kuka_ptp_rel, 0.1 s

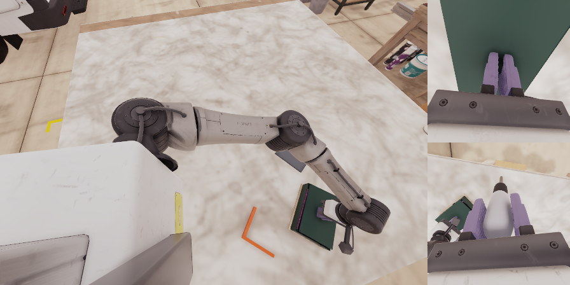R joints 117 57 -110 123 93 -92 -55, 442 -293 1090, 9 -19 -98, -88 -47 1, 34. L joints 75 5 -97 60 83 -77 111, 592 -9 827, -5 -1 -100, -81 58 3, 7. Torso joints 328. Base. Camera 167 60 1455, 5 42 -91, 99 -12 0

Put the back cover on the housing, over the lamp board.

R: GRIP(13.5)
L: PTP_REL {A1 -0.09, A2 -0.09, A3 0.00, A4 -0.15, A5 -0.06, A6 0.06, A7 -0.05}
L: GRIP(5.8)
